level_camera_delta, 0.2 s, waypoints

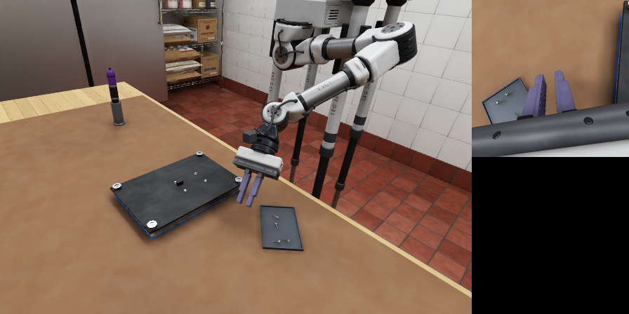R 47 444 525, -31 71 -63, -91 -2 42, 14. Base. Camera 529, 3 52 85, 100 -6 0

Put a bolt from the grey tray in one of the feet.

R550500510522472493500 B500501500
